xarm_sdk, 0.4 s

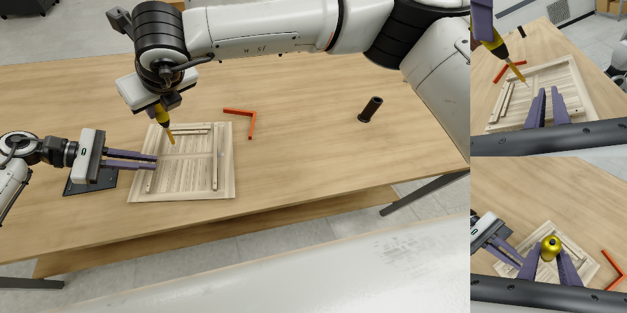R 537 91 217, 52 28 -81, 47 -88 0, 32. L 481 151 81, 0 -87 -48, -97 12 -21, 13. Base. Head -12 55. Camera 141 -15 537, 56 -12 -82, -21 -98 0
right.set_servo_cartesian([537.2, 90.8, 217.0, 179.7, -36.2, 28.4])
right.set_gripper_position(215)
left.set_servo_cartesian([480.9, 151.3, 81.0, -156.1, -58.0, -117.7])
left.set_gripper_position(89)
base.move(0.0, 0.0, 0.0)
head.move(-12.0, 54.9)

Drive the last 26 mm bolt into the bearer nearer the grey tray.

right.set_servo_cartesian([624.3, 123.8, 213.5, 179.8, -37.0, 29.8])
right.set_gripper_position(0)
left.set_servo_cartesian([484.2, 218.6, 71.9, -152.7, -34.8, -132.7])
